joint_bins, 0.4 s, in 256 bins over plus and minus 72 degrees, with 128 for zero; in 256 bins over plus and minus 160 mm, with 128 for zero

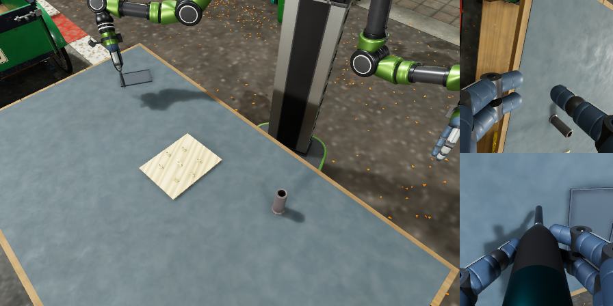R joints 65 30 68 41 -110 81, 375 -677 164, 0 3 -100, -71 -71 -2, 20, tips 0 -20 144, 12 19 146, -12 16 146. L joints 68 1 112 70 -86 114, 400 540 258, 54 -8 -84, 82 -16 55, 26, tips 0 22 146, 12 -21 147, -12 -21 147. Torso joints 698. Base. Camera 1194 251 992, -56 -28 -78, -44 90 0

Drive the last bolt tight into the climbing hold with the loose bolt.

120 117 145 131 131 142 12 128 128 128 128 128 128 128 128 128 128 128 128 128 128 128 52 128 128 128 128 128 128 128 128 128 128 128 128 128
